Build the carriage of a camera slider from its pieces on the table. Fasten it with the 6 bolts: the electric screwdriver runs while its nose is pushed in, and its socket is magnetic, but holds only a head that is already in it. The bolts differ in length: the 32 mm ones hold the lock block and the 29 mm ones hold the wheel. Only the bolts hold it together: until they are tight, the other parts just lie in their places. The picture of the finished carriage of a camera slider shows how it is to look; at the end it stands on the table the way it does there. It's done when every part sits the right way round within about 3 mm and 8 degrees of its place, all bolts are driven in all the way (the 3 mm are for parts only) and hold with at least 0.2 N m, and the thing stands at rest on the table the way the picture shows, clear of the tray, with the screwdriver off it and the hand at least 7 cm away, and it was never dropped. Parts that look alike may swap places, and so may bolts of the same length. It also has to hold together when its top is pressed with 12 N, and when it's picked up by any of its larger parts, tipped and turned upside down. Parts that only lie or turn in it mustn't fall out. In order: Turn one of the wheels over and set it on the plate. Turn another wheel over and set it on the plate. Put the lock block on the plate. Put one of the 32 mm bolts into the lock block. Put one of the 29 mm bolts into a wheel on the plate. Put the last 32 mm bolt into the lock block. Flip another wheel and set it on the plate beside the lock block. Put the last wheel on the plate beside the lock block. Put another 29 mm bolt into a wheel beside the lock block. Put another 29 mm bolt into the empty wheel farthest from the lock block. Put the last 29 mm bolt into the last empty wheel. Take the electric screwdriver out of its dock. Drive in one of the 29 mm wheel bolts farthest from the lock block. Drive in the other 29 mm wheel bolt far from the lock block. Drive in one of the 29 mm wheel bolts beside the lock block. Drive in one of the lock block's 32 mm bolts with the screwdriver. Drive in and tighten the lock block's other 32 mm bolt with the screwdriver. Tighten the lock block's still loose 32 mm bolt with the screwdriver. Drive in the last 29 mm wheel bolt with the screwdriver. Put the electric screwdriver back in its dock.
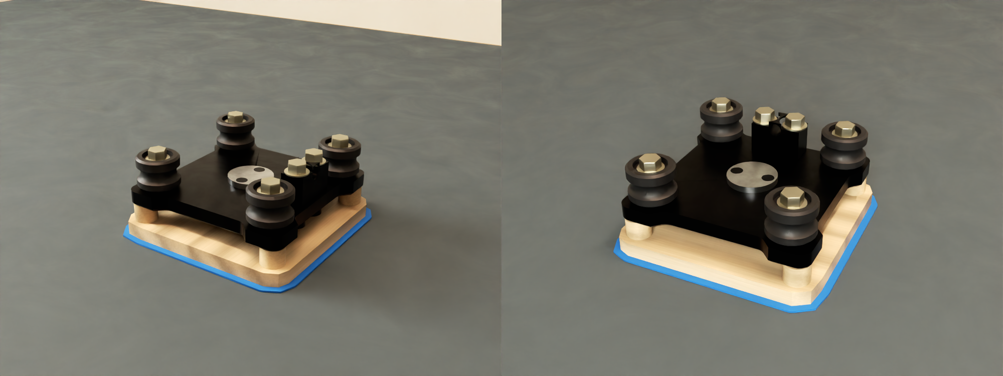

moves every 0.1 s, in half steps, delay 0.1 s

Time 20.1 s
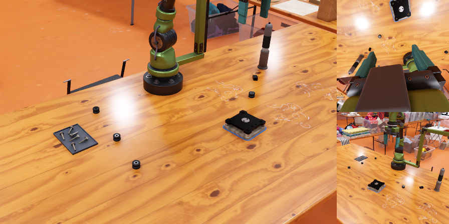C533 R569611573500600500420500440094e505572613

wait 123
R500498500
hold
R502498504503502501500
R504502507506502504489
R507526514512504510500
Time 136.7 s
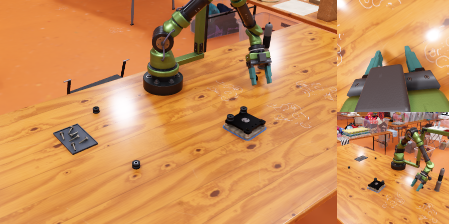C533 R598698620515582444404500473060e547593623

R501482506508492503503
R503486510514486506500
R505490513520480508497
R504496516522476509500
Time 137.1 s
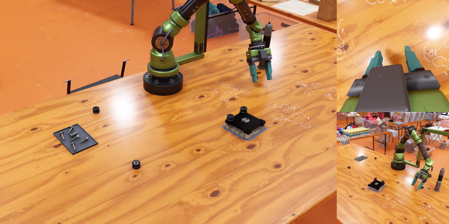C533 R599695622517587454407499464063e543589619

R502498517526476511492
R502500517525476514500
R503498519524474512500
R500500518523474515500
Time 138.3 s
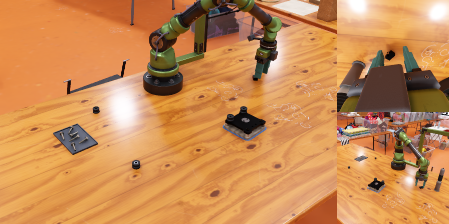C533 R598694633490599507443500418051e545598596

R496500513515474524506
R496500513513474525500
R497498511510474524500
R497498511510474524500
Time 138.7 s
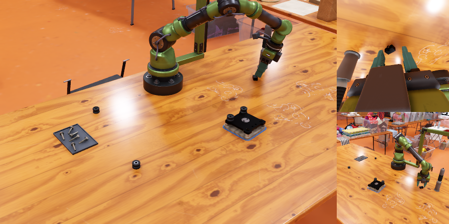C533 R597693636467594513462500407047e552606596

R495500512511474526500
R496500509509474527500
R496498509507476526503
R496498509505476527500
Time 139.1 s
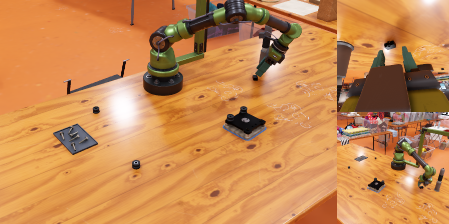C533 R596693638449586511478500402047e560615602

R495500507503474528500
R496502506502476526500
R496506506502480521503
R497512504501486515496
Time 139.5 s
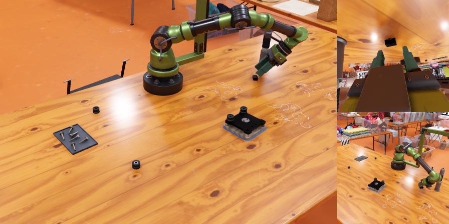C533 R596694639433574502496500400050e566624613

R499512503501492511500
R498510501500496504500
R500506500500498500505
hold
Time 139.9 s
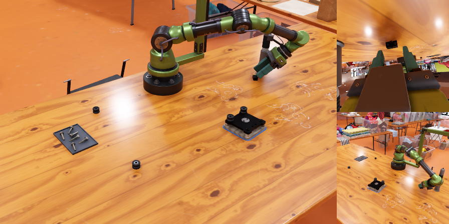C533 R595696640430571500500500400045e567628616

R500500500500500500500
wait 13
R500502500
R498506501500500500497
R498508501500500500507
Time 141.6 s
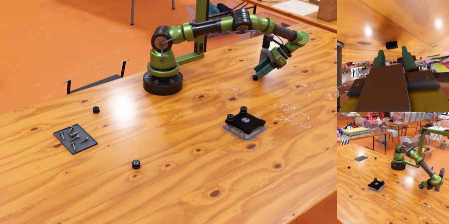C533 R595696640430571500500500400045e567628615

R500508500
R500510500
R500510500
R500510500
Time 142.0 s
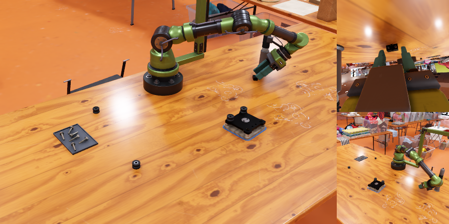C533 R595698640430571500500500400042e568629615

R500510500
R500508500
R500508500
R500510500
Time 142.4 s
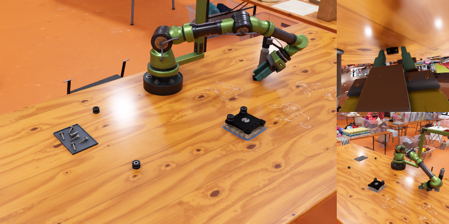C533 R595700640430571500500500400042e568630615

R500508500
R500500500
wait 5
R500500500500500500460
R500500500500500500460
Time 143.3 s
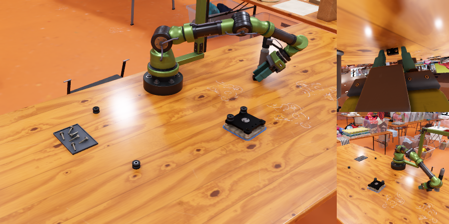C533 R595700640430571500500500400042e568630615

R500500500500500500460
R500500500500500500460
hold
hold
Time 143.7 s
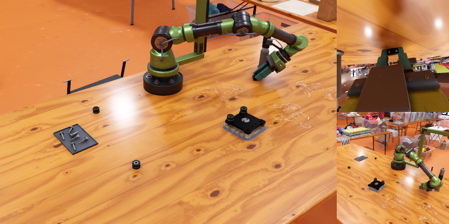C533 R595700640429571500500500400029e568630615

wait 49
R500498500
R502494499
R500486500499502498500
R499480498499504494500
R499482494500508487500
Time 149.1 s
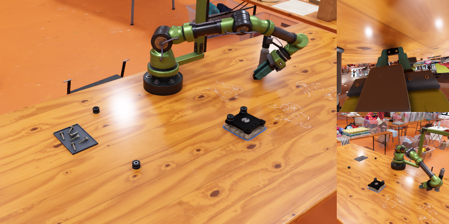C533 R595698639431572500499500400029e567627614

R499486489500512478500
R501492488499516471500
R501496488498518470500
R500496487496520471500
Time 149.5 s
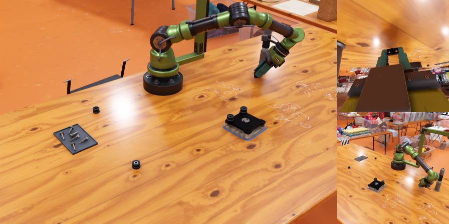C533 R595696637447585506488500401029e561616604

R501496484495520469500
R503498483493520468500
R503500483493518468500
R501500484492518471500e459460476
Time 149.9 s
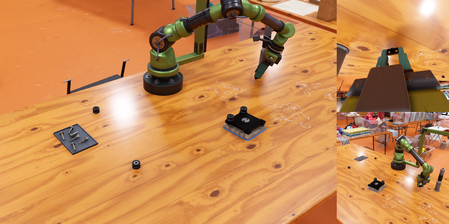C533 R595695633473596508471500404029e552605597

R502500481490520471500
R502498481489520470500
R502498481489518470500
R502498481487518471500
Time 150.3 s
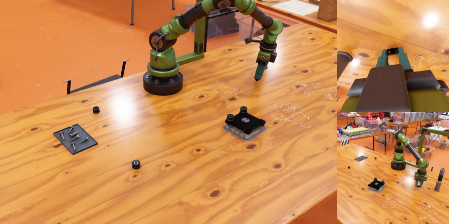C533 R596695630493600503459500409029e543596595

R502500481485518472500
R501500479484520472500
R501498479484520472500
R500498478482518473500
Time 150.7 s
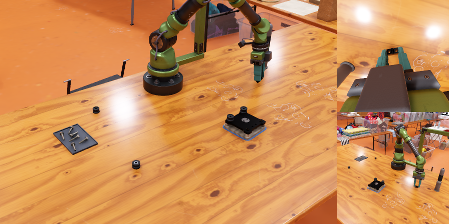C533 R596695624517598489445500417029e536588602

R500498478482518473500
R498498479480520474500
R498498479478520475500
R498498479478520475500
